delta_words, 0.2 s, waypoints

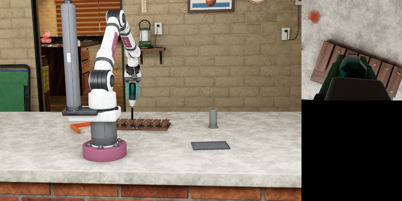R -101 344 1984, -6 94 33, 100 4 7, 33. Camera 487, 0 18 98, 100 2 0

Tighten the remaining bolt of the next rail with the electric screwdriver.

R up 1 tipaway 0 close 33
